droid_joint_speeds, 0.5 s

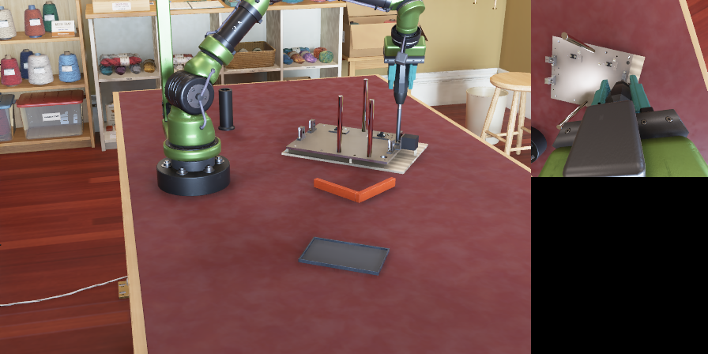R joints -20 40 -35 71 -107 -90 113, 536 75 186, 12 37 -92, 96 -29 0, 37. Camera -162 -1522 617, 20 91 -37, 98 -22 -1

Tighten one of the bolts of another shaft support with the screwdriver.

[0.00, 0.00, 0.00, 0.00, 0.00, 0.00, 0.00, 0.78]
